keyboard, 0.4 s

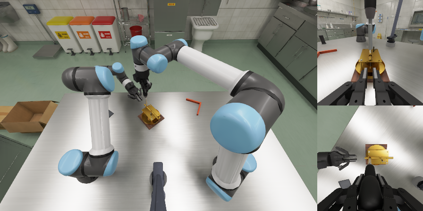R -88 551 549, 0 100 0, 64 0 -77, 35. L -151 748 626, 63 20 -75, -77 0 -64, 12. Camera 856, 0 80 60, 100 0 0

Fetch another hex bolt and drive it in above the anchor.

R> a1 f5 w1 x10
